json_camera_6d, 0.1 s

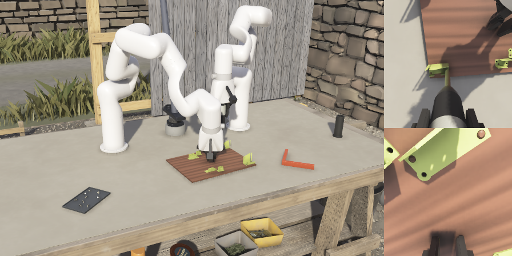R 80 114 1733, 2 76 65, -100 -4 8, 16. L 130 -70 1810, -1 94 35, -90 14 -40, 34. Camera 765, 1 -93 -36
{"right": {"position": [0.080, 0.114, 1.733], "rotation": [-0.084, 0.654, -0.752, -0.996, -0.037, 0.080], "gripper": 0.016}, "left": {"position": [0.130, -0.070, 1.810], "rotation": [0.425, 0.322, -0.846, -0.905, 0.137, -0.403], "gripper": 0.034}}

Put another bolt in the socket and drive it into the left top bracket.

{"right": {"position": [0.077, 0.120, 1.736], "rotation": [-0.086, 0.657, -0.749, -0.996, -0.041, 0.078], "gripper": 0.015}, "left": {"position": [0.129, -0.080, 1.805], "rotation": [0.426, 0.330, -0.843, -0.905, 0.143, -0.401], "gripper": 0.020}}
